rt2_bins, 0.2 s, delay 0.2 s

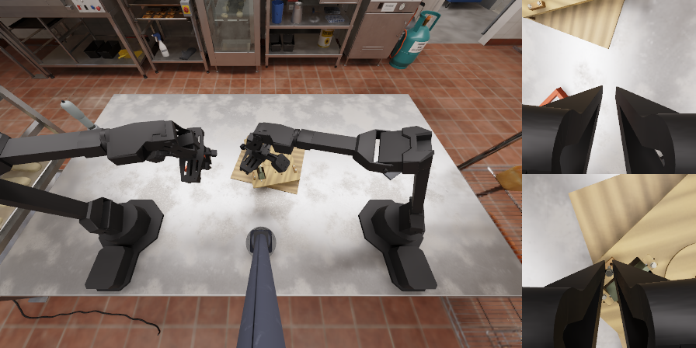R 263 33 850, 7 17 -98, 87 -49 -2, 6. L 207 168 949, 26 -10 -96, -96 -1 -26, 11. Head 0 60. Camera -93 0 1412, 50 0 -87, 0 -100 0

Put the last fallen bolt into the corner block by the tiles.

0 128 128 127 128 128 128 255 118 132 131 116 143 148 214 128 128
